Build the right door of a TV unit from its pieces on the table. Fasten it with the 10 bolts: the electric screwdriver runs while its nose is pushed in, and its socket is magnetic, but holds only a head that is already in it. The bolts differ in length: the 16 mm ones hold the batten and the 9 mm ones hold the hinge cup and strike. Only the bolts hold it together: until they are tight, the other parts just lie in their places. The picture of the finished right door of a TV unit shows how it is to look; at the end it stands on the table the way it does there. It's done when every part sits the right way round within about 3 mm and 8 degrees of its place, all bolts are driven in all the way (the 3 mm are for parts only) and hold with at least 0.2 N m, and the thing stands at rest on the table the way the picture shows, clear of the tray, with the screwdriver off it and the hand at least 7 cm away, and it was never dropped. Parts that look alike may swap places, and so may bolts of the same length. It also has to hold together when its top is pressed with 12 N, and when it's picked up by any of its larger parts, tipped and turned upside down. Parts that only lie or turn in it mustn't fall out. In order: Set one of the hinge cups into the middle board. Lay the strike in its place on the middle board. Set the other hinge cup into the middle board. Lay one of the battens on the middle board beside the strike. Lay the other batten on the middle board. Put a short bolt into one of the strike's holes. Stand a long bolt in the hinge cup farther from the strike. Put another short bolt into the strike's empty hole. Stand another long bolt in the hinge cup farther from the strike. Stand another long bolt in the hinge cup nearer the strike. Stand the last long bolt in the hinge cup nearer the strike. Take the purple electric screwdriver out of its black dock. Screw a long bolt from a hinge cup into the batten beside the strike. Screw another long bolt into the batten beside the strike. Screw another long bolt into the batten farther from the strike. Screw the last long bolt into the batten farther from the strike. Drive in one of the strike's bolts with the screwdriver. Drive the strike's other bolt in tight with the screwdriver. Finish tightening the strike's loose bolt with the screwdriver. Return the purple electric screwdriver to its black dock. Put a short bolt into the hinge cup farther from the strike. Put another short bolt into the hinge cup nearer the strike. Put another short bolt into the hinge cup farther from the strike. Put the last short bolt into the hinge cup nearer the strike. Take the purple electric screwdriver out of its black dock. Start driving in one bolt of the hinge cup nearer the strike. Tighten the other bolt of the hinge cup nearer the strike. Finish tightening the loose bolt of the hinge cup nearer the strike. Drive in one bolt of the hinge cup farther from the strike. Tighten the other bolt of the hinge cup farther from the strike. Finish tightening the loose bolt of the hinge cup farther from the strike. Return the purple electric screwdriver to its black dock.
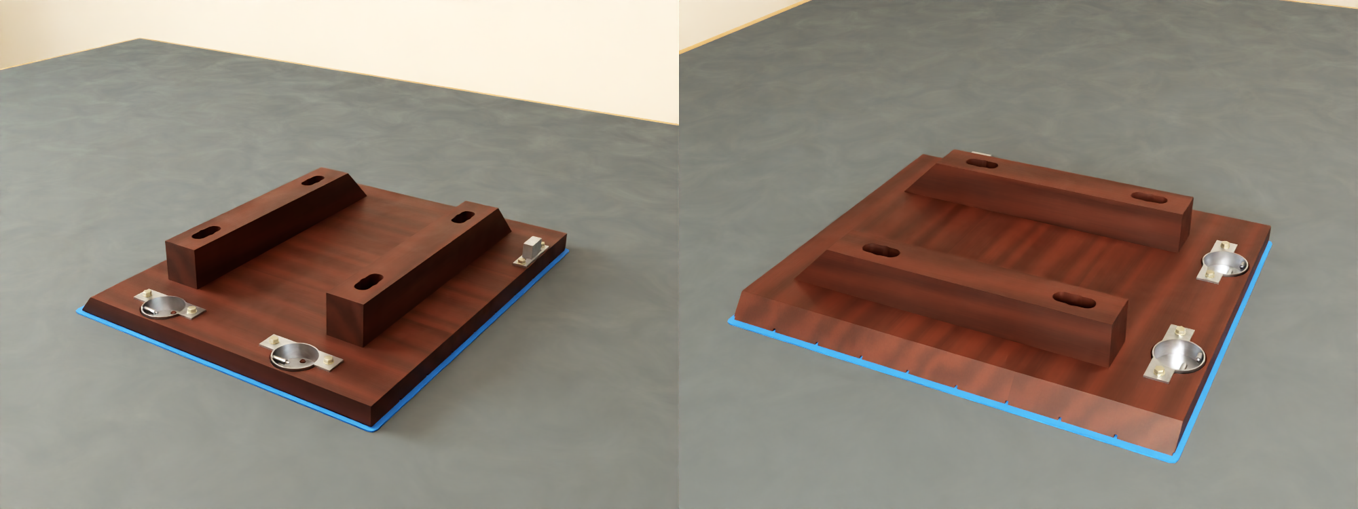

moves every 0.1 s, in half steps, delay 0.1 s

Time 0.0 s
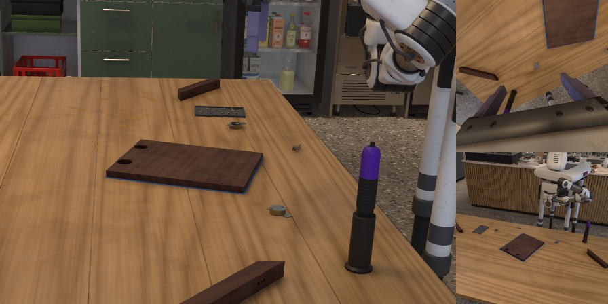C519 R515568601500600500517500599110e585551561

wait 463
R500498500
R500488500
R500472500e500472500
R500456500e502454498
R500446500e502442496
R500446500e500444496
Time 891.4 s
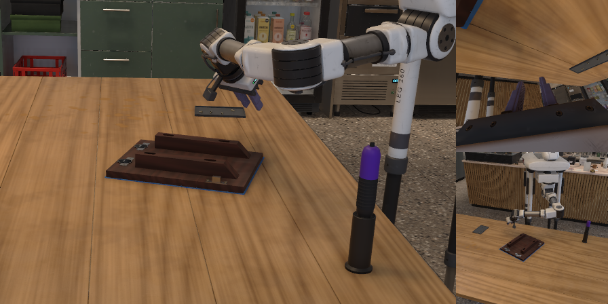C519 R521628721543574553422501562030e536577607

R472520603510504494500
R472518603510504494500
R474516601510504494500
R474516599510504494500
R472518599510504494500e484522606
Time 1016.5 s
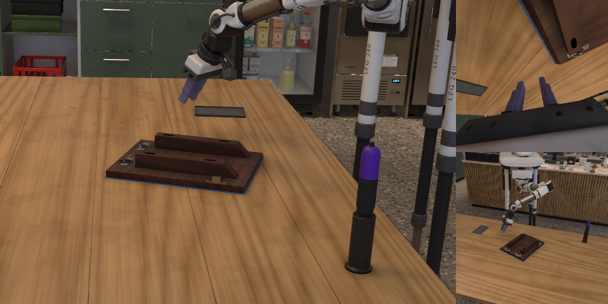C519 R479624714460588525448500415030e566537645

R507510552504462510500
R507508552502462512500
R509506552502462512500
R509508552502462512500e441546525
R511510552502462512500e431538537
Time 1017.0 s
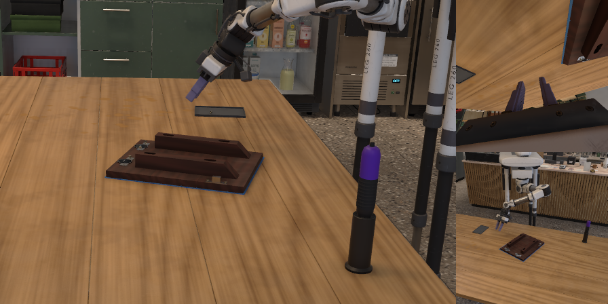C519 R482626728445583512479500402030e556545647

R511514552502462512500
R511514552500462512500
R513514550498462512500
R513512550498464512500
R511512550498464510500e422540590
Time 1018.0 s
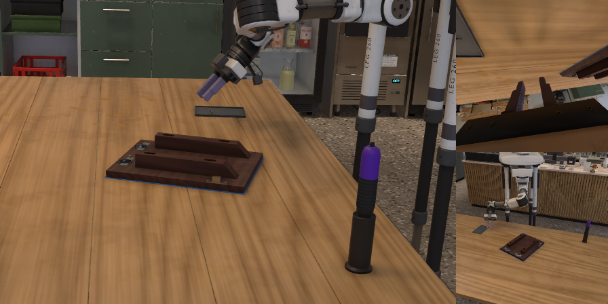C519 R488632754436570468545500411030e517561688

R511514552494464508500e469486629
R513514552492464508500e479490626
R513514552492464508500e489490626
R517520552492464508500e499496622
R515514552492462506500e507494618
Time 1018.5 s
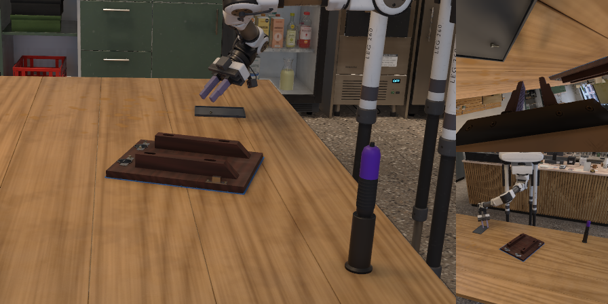C519 R491637767445562443572499430030e510558721

R515514554492462506500e512498616
R513514552490464504500e520504610
R511510552490464504500e526506603
R509512550490464504500e530514599
R509518550490466504500e532530589
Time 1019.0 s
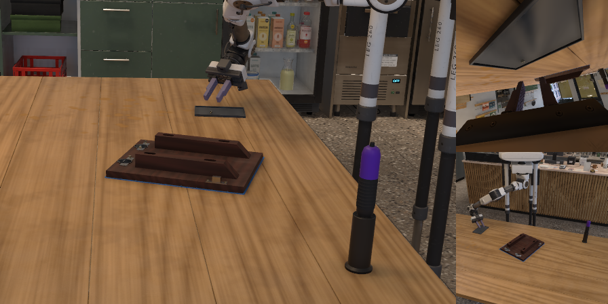C519 R494640780465553423591499458030e514557751

R505508542492472504500
R507504528496480502500
R504502512498490500500
R502504504
R500502500500500500500
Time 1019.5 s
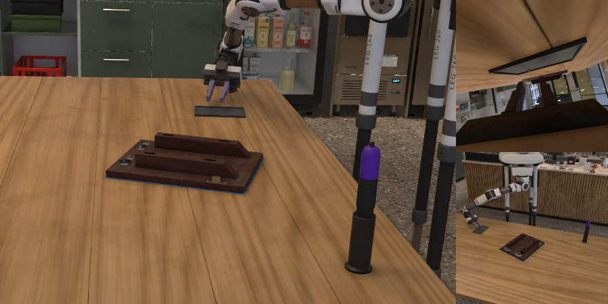C519 R496643789482547414598499479030e520564766

hold
R500500500
hold
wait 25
R498504496500500500490
R496510488500502500500
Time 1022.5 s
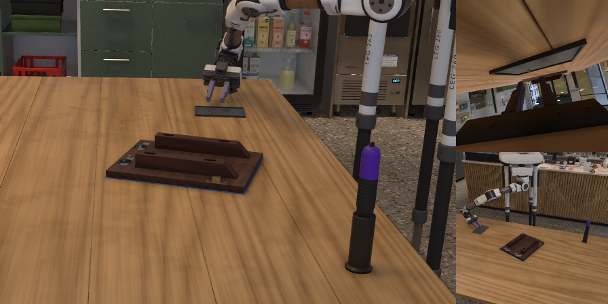C519 R496643789482547414598499479030e521565766

R492516480500502500482
R487520474500502500500
R489520474500502500500
R494516480
R498512486
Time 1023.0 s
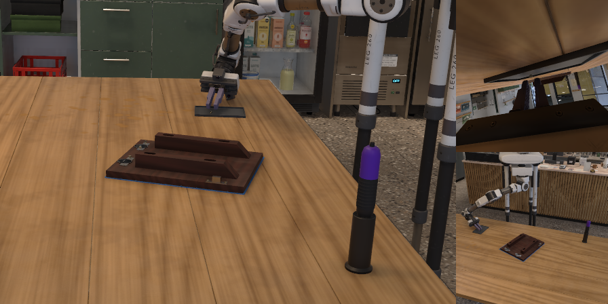C519 R494647784480547414597499478012e519566763

R498510488
R498506492
hold
R500500500
R500500500
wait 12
R500500500500500500488
hold
hold
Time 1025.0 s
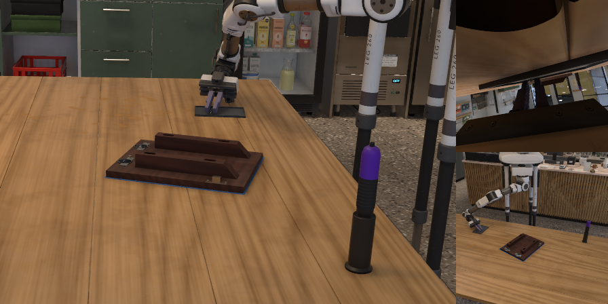C519 R493649782480547414597499477012e518567761

hold
hold
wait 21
R500496500
R500482500500502500500
R498470494502506500500
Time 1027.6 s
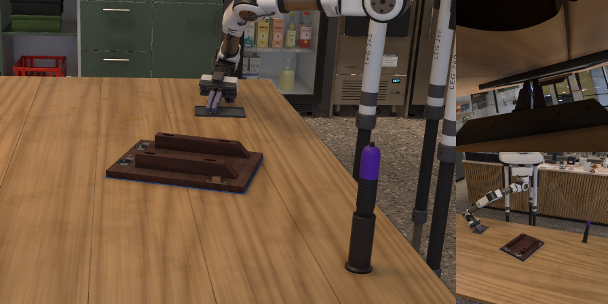C519 R493649782480547414597499477006e518566761

R491466476508514498500
R485470456512524496500
R483476444514532494500
R485482440516534494500
R483484438516534492500
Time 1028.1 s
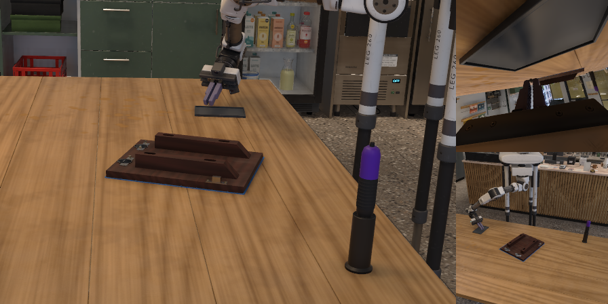C519 R491641774468554422592499461006e513554749

R483484438516536490500
R483486438514536490500e498448396
R483486438514534490500e501472378
R483488438514534488500e509492362
R485490438512536486500e519500354
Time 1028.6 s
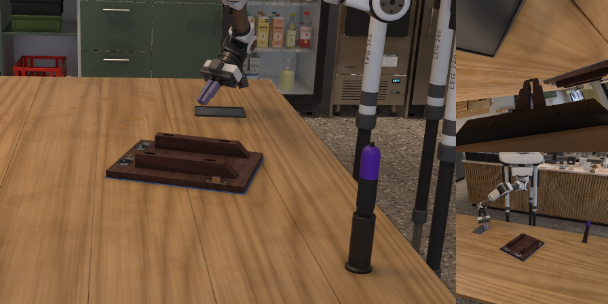C519 R487637759451567444575500434006e511540722

R483490438512536488500e531492363
R481490438512536488500
R481488436510536486500e554468385
R481488436508536484500e563480381
R481490436508534484500e569494382
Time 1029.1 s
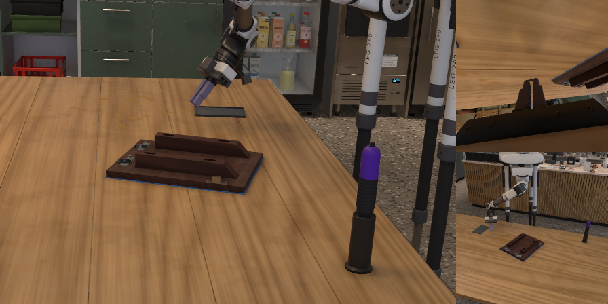C519 R482634743446578468550500414006e520535688

R479490436508534484500e574498392
R479490438508536484500
R479492438506536484500e570492424
R481496438504536482500e565496439
R481500436502536482500e555496453
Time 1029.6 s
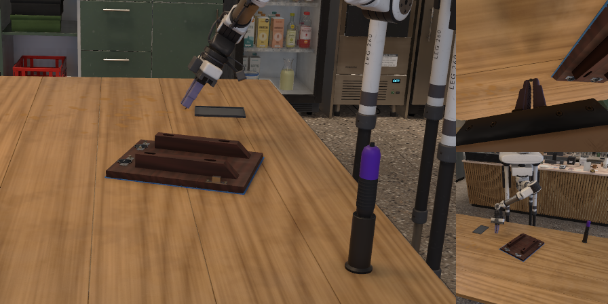C519 R477632726452587490521500402006e538533663

R477500436502536482500e547504461
R475498439500536482500e535508469
R475500439500536482500
R477498438498536484500
R477498440498536484500
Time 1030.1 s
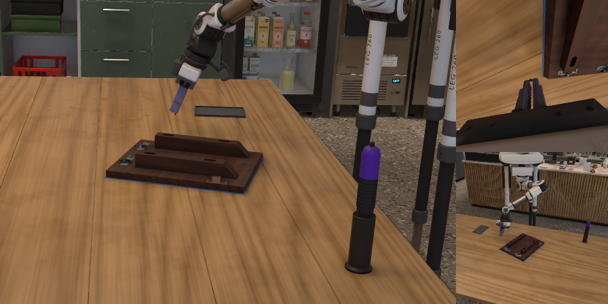C519 R471631710466594504489500401006e549534653

R475500441496538482500
R471504439494538482500
R471506439492536484500
R473508439490536484500
R473508439490536484500
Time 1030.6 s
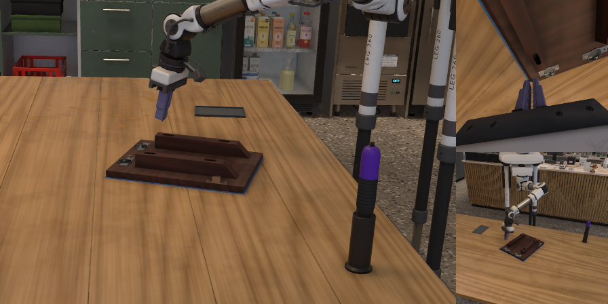C519 R464632694483598509457500410006e549539652

R473508441490536484500
R473506441490536486500
R475506441488536488500
R475504439486536488500
R475506437486536488500
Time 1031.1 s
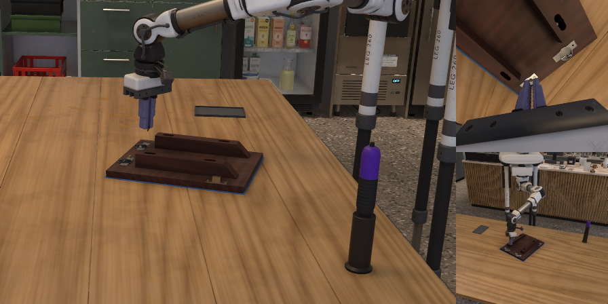C519 R457634678498600503431501428006e541546656

R473508437486536488500
R475510437484536490500
R477514438484536492500
R479518438484534492500
R481524446486530494500
